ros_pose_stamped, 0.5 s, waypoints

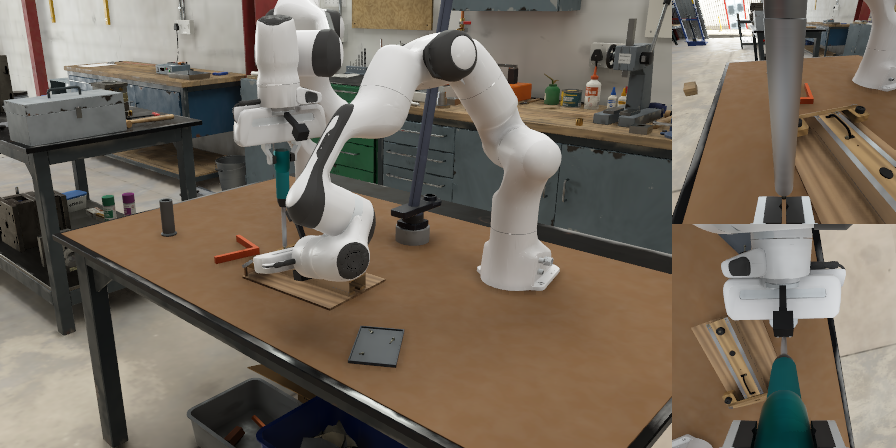R 560 81 364, 1 2 -100, 97 -26 0, 34. L 562 89 143, -23 -93 -28, -97 24 0, 3. Camera 1456 1134 686, -67 -67 -33, -70 71 -1
right_pose: {position: {x: 0.5600, y: 0.0808, z: 0.3639}, orientation: {x: -0.794, y: -0.608, z: -0.007, w: 0.005}}
right_gripper: {position: 0.0342}
left_pose: {position: {x: 0.5619, y: 0.0887, z: 0.1428}, orientation: {x: 0.494, y: -0.628, z: 0.371, w: 0.474}}
left_gripper: {position: 0.0027}

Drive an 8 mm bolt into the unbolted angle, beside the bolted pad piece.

right_pose: {position: {x: 0.5600, y: 0.0809, z: 0.3649}, orientation: {x: -0.792, y: -0.610, z: -0.010, w: 0.008}}
right_gripper: {position: 0.0002}
left_pose: {position: {x: 0.5618, y: 0.0899, z: 0.1487}, orientation: {x: 0.496, y: -0.629, z: 0.369, w: 0.471}}
left_gripper: {position: 0.0054}
